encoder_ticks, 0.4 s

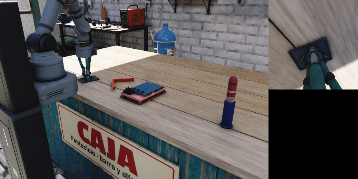R joints -68 53 27 129 -7 27 89, 400 216 776, 0 0 -100, -99 -15 0, 12. Torso joints 656. Base. Camera -362 -892 1242, 67 63 -38, 68 -73 -2
1280,2656,2361,3518,1972,2355,3059,12,656,0,0,2048

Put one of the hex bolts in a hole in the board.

1287,2641,2340,3508,1943,2393,3043,7,656,0,0,2048
